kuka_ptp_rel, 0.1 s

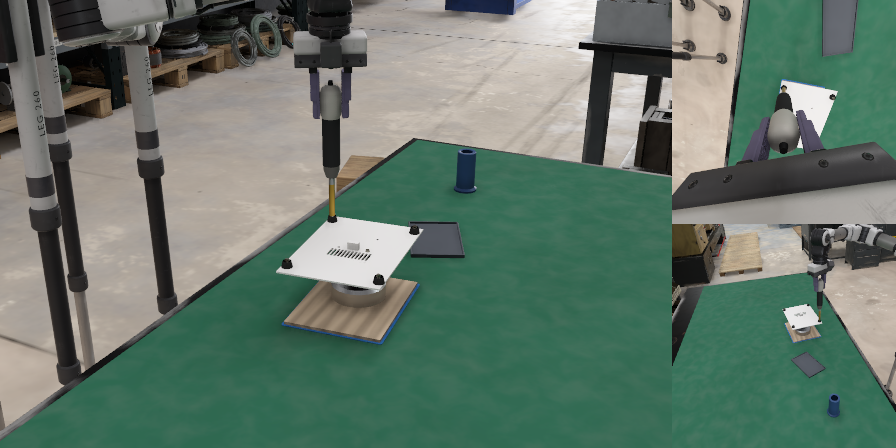R joints 64 100 -79 106 -77 98 -77, 706 -83 290, 0 0 -100, 86 51 0, 34. Torso joints 668. Base. Camera 1331 -1240 670, -43 81 -40, 88 47 -1

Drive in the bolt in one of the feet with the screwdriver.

PTP_REL {A1 0.03, A2 -0.03, A3 -0.03, A4 0.09, A5 -0.03, A6 -0.04, A7 0.05}
GRIP(24.7)
